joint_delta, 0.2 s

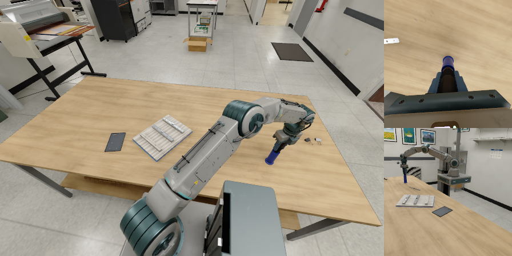R joints 125 62 -25 57 24 66 99, -421 -472 137, 1 0 -100, -92 -40 -1, 30. Torso joints 534. Base. Head -80 47. Camera -63 71 785, 12 -67 -73, -98 -17 0

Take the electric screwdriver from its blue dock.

R499489497497498513501490 B500500500
